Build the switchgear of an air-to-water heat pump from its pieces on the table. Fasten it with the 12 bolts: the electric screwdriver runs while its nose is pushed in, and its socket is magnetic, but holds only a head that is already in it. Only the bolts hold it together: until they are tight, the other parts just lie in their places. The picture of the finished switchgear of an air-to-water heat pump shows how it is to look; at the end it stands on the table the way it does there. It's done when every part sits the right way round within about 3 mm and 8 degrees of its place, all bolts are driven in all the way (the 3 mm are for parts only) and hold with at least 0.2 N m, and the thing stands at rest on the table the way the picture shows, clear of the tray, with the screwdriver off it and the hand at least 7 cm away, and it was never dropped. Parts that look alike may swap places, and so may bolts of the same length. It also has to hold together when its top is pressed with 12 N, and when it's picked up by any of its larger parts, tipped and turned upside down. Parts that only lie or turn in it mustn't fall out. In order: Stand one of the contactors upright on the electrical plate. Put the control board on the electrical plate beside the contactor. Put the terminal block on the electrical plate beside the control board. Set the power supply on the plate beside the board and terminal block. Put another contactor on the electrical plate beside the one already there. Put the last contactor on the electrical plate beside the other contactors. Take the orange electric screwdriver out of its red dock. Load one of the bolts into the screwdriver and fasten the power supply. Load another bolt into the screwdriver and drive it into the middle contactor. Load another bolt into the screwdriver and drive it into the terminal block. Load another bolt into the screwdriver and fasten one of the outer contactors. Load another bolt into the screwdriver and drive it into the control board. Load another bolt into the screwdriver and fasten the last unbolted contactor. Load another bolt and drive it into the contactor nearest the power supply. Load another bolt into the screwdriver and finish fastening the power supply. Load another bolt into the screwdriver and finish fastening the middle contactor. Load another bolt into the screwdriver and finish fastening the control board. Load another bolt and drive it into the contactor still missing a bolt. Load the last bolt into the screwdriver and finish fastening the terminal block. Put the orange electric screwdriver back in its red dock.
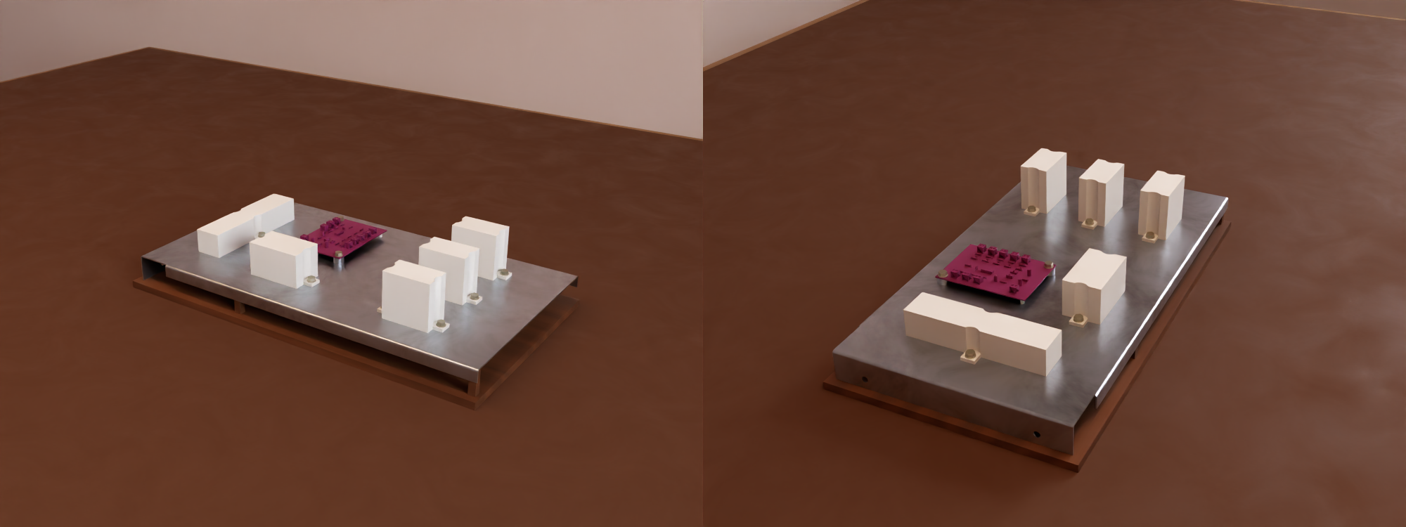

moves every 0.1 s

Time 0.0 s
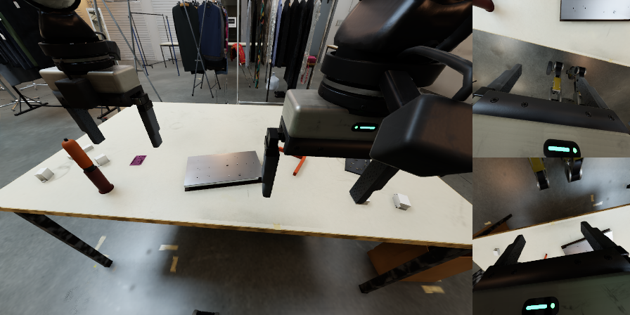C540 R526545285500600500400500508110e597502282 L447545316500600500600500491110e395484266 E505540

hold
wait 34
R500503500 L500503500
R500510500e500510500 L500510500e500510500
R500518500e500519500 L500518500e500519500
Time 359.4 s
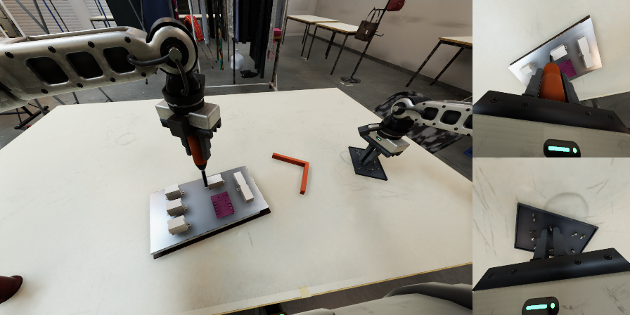C546 R619609350500600500478500598009e618531281 L478568319500600500593501464034e411519291 E492546

R500503501
L500505500
hold
L500506500
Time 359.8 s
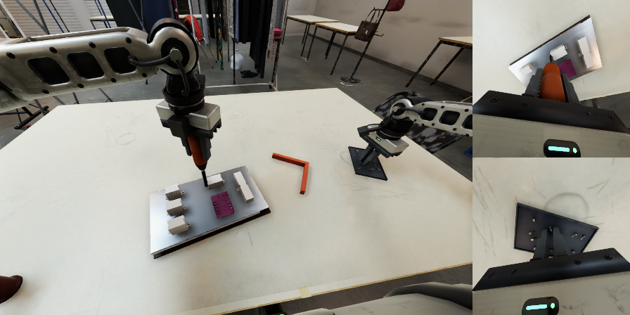C546 R619609350500600500478500598009e618532281 L478569319499600500593501464034e411519291 E492546

R500502500500500500491
hold
R500502501 L500506501
hold
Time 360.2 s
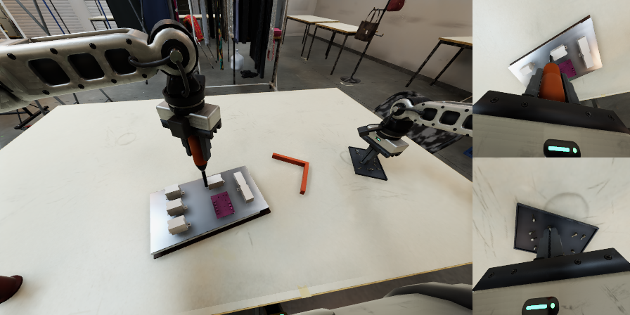C546 R619610350500600500478500598002e618532281 L478569319500600500593501464034e411519291 E492546

hold
L500506500
hold
hold
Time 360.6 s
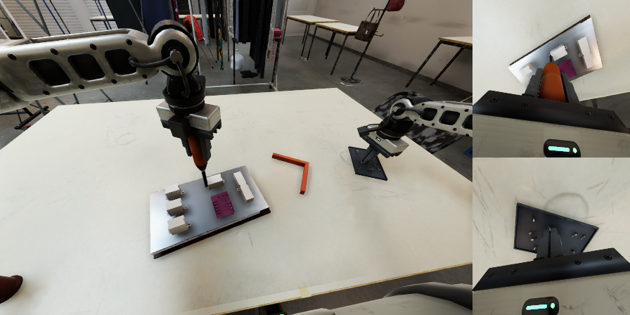C546 R619609350500600500478500598002e618532282 L478569319500600501593501464034e411519291 E492546

hold
hold
hold
hold
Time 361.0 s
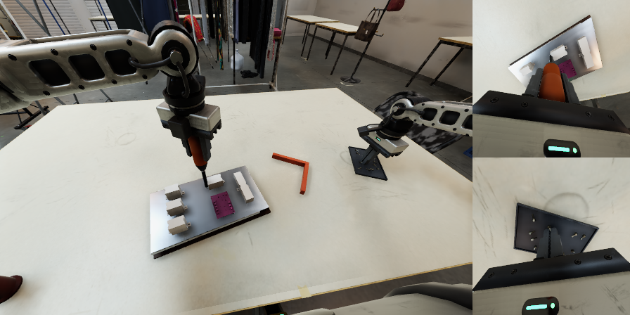C546 R619609350500600500478500598002e618532281 L478569319500600500593501464034e411519291 E492546

hold
hold
hold
hold
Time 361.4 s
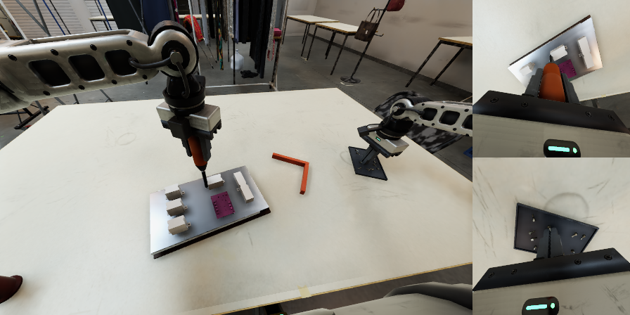C546 R619609350500600500478500598002e618532281 L478569319500600500593501464034e411519291 E492546

hold
hold
hold
L500505500500500500500
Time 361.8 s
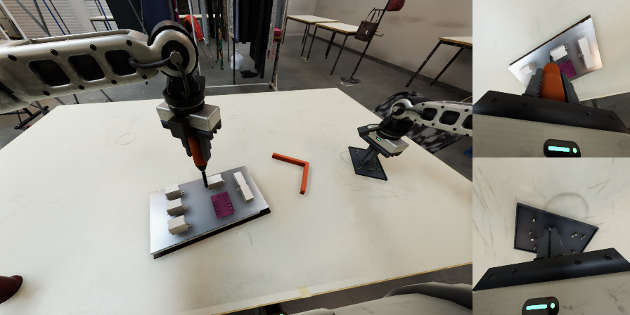C546 R619609350500600500478500598002e618532281 L478569319500600501594501465034e411519291 E492546

hold
hold
hold
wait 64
L500503501
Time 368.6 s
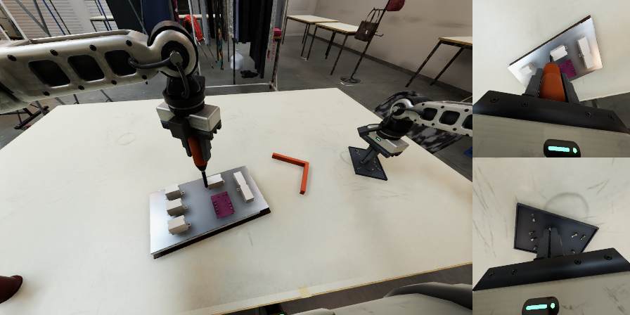C546 R619609350500600500478500598002e618532281 L478569319500600501594501465034e411519291 E492546

R500498500 L500485500
R500493500 L500464499
R498484499 L501463498
R494477497499500502500 L504476497
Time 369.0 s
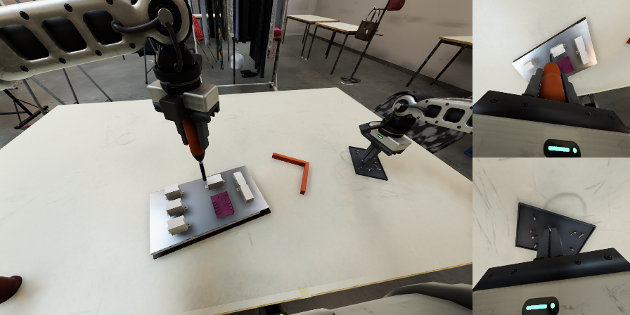C546 R618606350500600500478500598002e619531280 L478558318500600500594500465034e412514290 E492546

R486478493497499506500 L511482494
R475482486495499510500 L520478488
R464486479494498514500 L530475482e522480503
R455489475493497518500 L537476477
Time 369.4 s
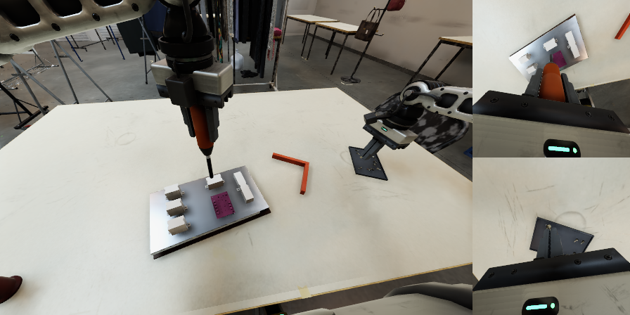C546 R608598344486599494476502597002e621529276 L486549313500600500594501465034e419508292 E492546

R451491474492497520500 L539476475
R451492474492498521500 L539475474
R450492474492498521500 L539475475
R450492473492497521500 L538477476
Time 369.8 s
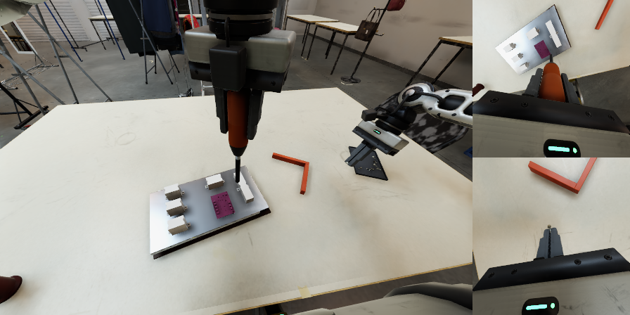C546 R587594333458589483471505596002e623530273 L503539302499600500594501465034e434499292 E492546

R450491472493497520500e503500494 L534483482
R450490473493498520500 L529490488
R450489474493498521500 L522498495
R451489474493498521500 L515504501
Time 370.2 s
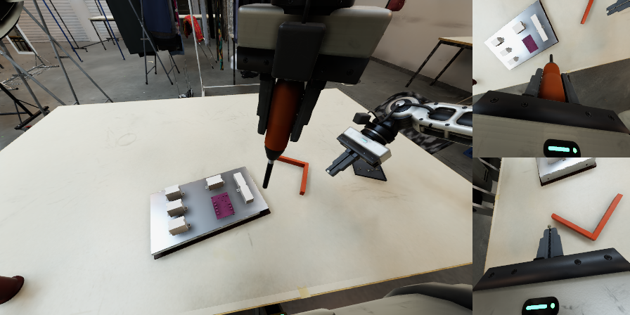C546 R565590321435571472465506594002e623532271 L516535296499600500594501465034e446496292 E492546

R452488475494499521500 L508504503
R452488474494499521500 L503501502
R452488474494499521500 L501500501
R453489476494499521500
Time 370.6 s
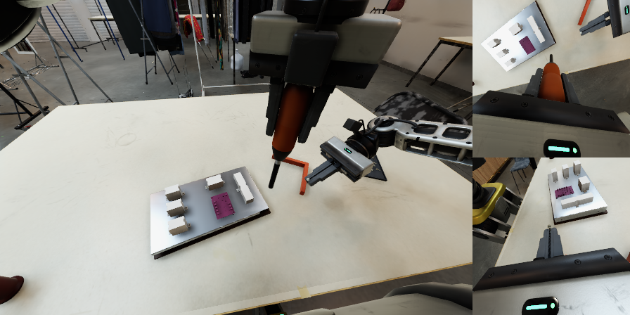C546 R544585309418545465462503592002e623535271 L518536297500600500594500465034e448497292 E492546

R456489478494499519500e495505511
R460488480495500515500
R465490483497500510500
R471493486499500505500
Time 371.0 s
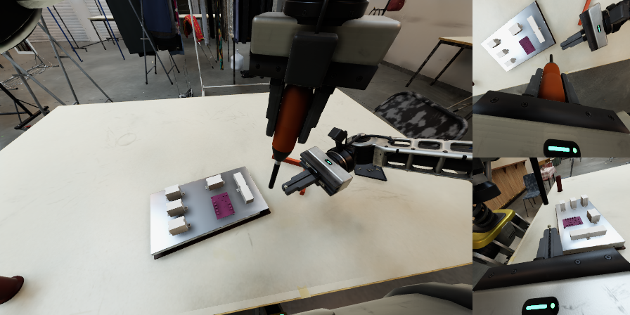C546 R527580301411523461460500592002e621537275 L518537297500600500594500465034e448497292 E492546

R478494489500500502500
R483495492
R488497495
R494499498
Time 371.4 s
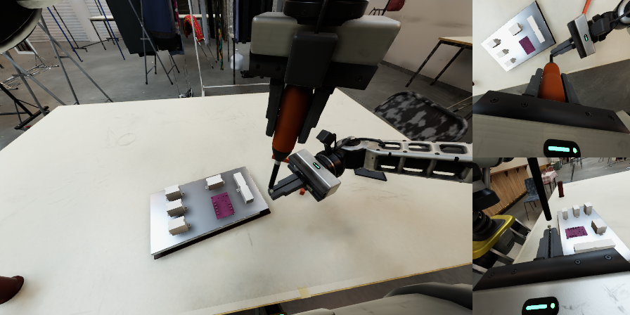C546 R519578297410521461460500592002e620538277 L518537297500600500594500465034e448497292 E492546

R498500500
R500499500
R500499500
hold
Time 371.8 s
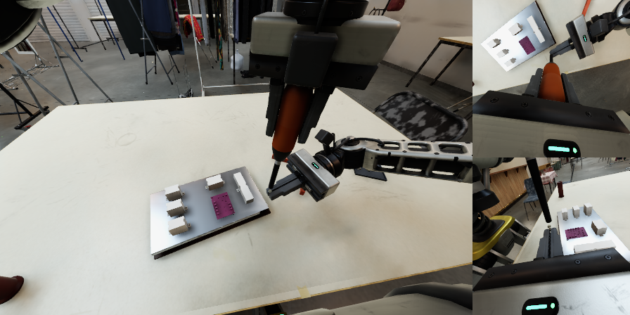C546 R518578297410521461460500592002e620538277 L518537297500600500594500465034e448497292 E492546

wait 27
R500498501
R501495502
R501493503
R501494502
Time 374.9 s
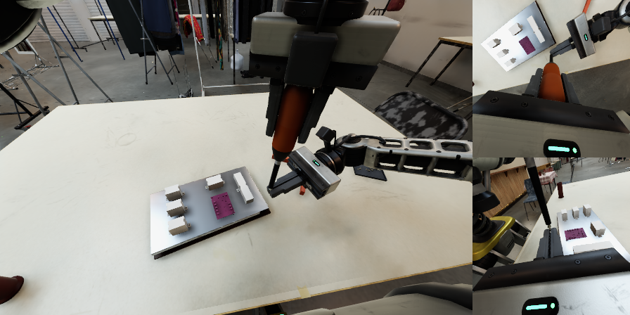C546 R518576298410521461460500592002e620537277 L518537297500600500594500465034e448497292 E492546

R500497500
R499498499
R498499499
hold
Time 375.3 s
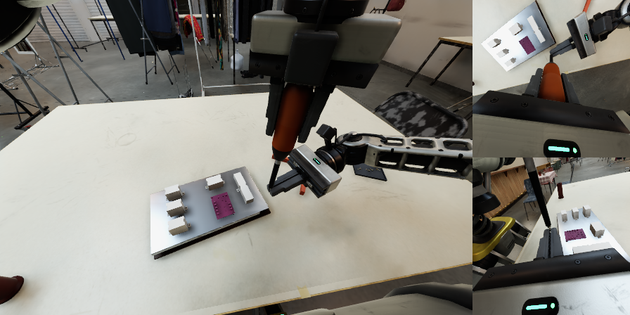C546 R518575298410522461460500592002e620537277 L518536297500600500594500465034e448496292 E492546

R498499499
hold
L500500500500493500500
L500500500500480499500
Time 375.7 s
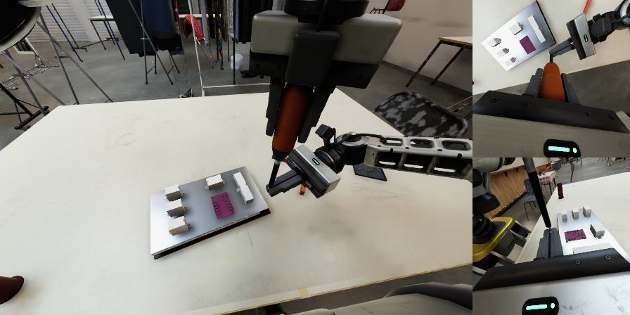C546 R518575297410521461460500592002e620537277 L518536297499600500595501469034e448496292 E492546

R501499500 L500500500500471499500
L500500500500469500500
R502499501 L501500500500469500500e500491493
R502499501e500497500 L501500500500469500500
